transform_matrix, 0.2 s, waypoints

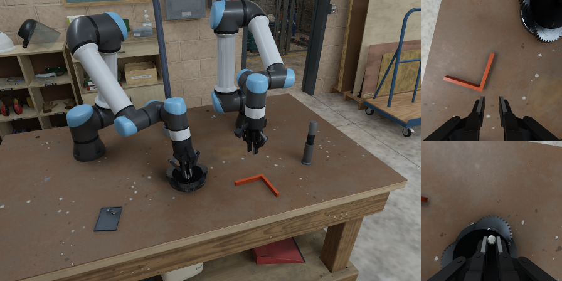R 462 -30 83, 16 7 -98, 20 -98 -3, 13. L 483 240 152, 0 0 -100, -93 -37 0, 24. Camera 1419 -227 825, -81 25 -52, 30 95 -1
right matrix: 0.966 0.198 0.165 0.462 0.189 -0.980 0.068 -0.030 0.175 -0.035 -0.984 0.083; gripper: 0.013
left matrix: 0.372 -0.928 0.002 0.483 -0.928 -0.372 -0.001 0.240 0.001 -0.002 -1.000 0.152; gripper: 0.024

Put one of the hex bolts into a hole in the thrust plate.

right matrix: 0.965 0.202 0.168 0.463 0.198 -0.979 0.042 -0.029 0.173 -0.008 -0.985 0.078; gripper: 0.000
